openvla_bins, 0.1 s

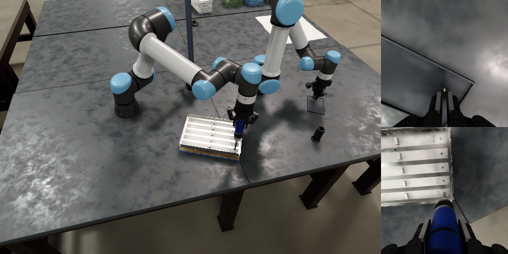R 224 -14 1140, -1 68 74, 96 20 -18, 38. L 773 -191 1573, 3 67 74, -18 -73 66, 6. Camera 1076, 0 -67 -74

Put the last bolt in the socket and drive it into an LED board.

128 128 128 128 128 128 1 128 128 129 128 128 128 24
